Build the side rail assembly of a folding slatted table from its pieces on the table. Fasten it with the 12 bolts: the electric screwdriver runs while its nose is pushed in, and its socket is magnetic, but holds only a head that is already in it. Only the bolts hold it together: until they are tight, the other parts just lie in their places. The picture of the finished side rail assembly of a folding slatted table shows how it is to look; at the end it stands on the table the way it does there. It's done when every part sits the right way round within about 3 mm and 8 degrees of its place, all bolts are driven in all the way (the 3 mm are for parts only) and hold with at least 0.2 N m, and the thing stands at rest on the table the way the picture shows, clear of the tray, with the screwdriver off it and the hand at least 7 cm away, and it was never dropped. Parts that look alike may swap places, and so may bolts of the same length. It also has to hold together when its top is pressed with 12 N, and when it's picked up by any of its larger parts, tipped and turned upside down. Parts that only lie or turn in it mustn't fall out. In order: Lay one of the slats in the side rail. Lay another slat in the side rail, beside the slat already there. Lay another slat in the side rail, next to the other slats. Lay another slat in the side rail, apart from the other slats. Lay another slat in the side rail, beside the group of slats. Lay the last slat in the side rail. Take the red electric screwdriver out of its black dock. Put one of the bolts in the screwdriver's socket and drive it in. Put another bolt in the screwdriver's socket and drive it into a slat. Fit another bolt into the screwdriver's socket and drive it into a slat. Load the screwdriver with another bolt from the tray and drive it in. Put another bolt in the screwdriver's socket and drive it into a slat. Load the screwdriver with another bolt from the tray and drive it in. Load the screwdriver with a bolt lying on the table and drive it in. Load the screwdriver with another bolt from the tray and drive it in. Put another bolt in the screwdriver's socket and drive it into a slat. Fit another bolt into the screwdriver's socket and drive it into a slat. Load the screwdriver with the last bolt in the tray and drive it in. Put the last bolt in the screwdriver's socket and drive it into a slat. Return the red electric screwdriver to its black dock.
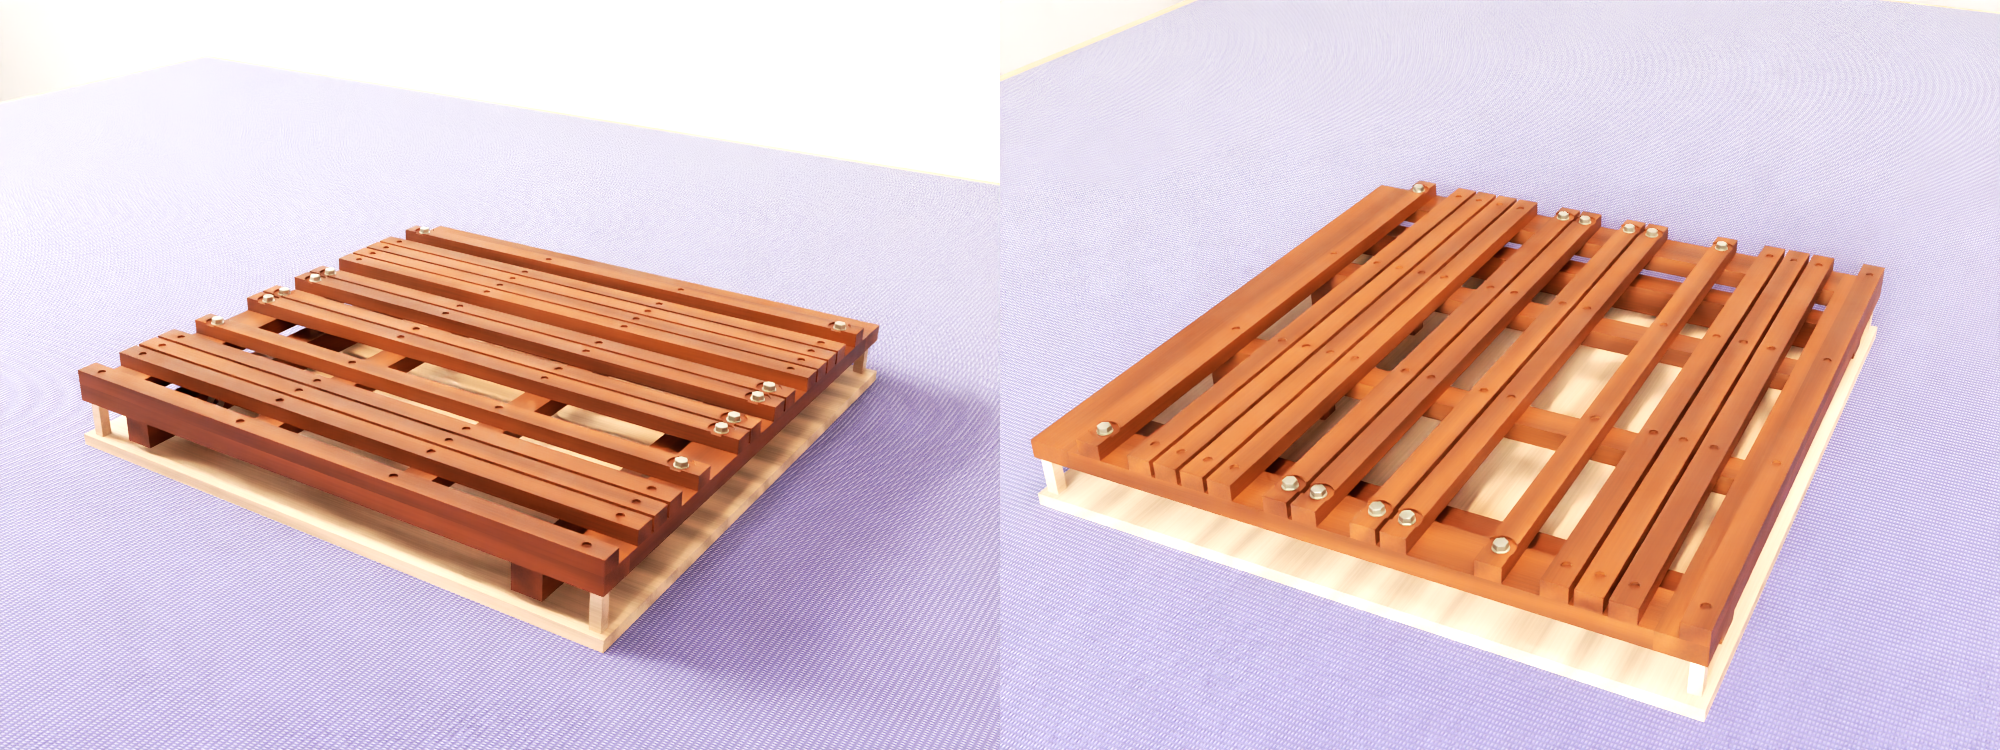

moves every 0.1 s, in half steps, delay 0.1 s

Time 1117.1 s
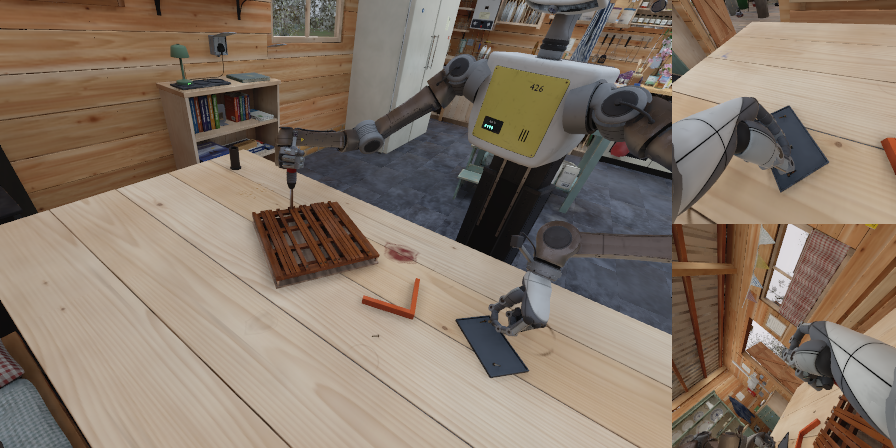C535 R489591464581479445441470425000t525583620i525583598m506540570r488535565e541600546 L605642364457588519497478597000t519455622i520443623m507452568r489454561e703561352

R503494499501504503500 L489486496500504512500t500496498
R504492498501508503500 L490486494500504512500t500496499
R501490498500508500500 L491488495502502513500t500496499
R501478498500506500500 L491488495502502513500t500496499
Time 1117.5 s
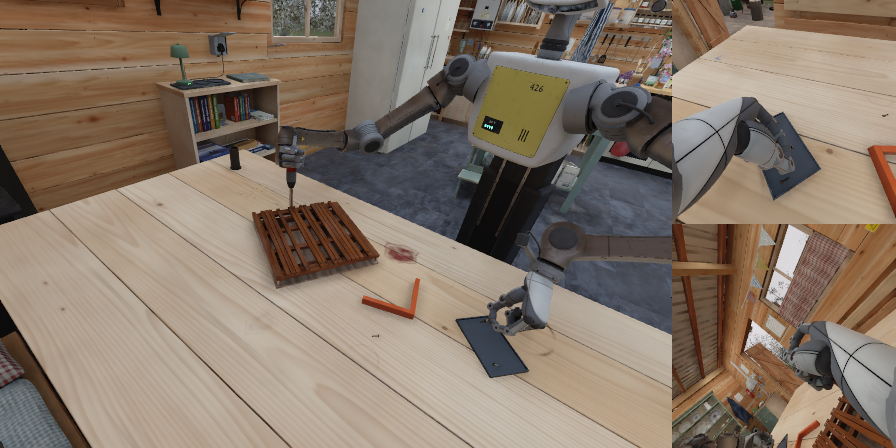C535 R489590463579480442439469427000t525583620i525583598m506540570r488535565e542601548 L602640362451585520500477597000t519455622i520443623m507452568r489454561e705560352

R503462495 L491488492500504512500t500496498
R511450478501500498500e494496506 L489486491500504512500t500496498
R521446457501498494500 L490488494502502513500t500496498
R530452434503498488500 L490488494502502513500t500496499
